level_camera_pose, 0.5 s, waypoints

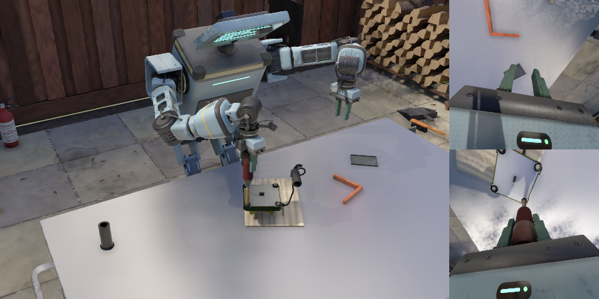R 76 907 1398, 0 100 1, 57 0 -82, 36. L 460 898 1748, 0 100 0, -60 0 80, 34. Base. Camera 1170, 0 52 86, 100 0 0
R519727599500600501557500418036 L615725687500600500440500580034 B500500500

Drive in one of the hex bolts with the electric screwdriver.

R519727599501600500557500418001
